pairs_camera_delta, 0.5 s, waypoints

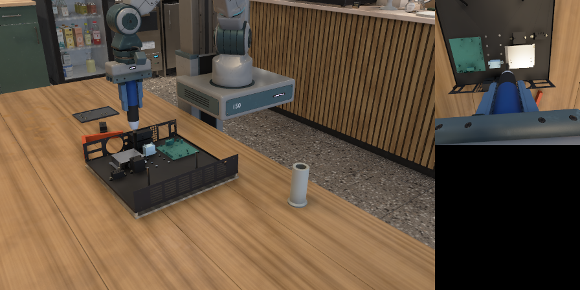R -234 -111 1073, 0 90 43, -78 26 -56, 32. Base. Camera 1304, 0 -90 -43

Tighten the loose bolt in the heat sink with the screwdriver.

position x=+0 y=-47 z=-25 rotation rx=+0.0 ry=+0.0 rz=+0.1 grip=-32 | base forward=+0 left=+0 turn_left=+0.0
